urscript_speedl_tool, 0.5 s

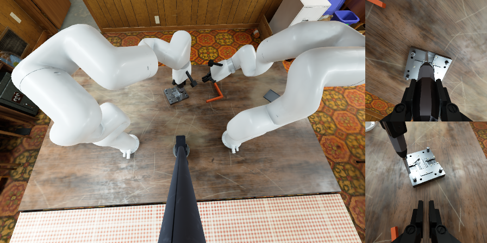R 152 632 543, -77 64 -4, -5 0 100, 8. L -7 586 472, -1 100 3, -73 1 -68, 29. Camera 782, 0 93 36, 100 0 0

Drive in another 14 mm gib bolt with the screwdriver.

speedl(in_tool([0.000, 0.000, 0.000, 0.00, 0.00, 0.00]), a=5) # right
rq_move(229) # right
speedl(in_tool([-0.010, 0.025, -0.028, 0.00, 0.00, 0.00]), a=5) # left
rq_move(254) # left
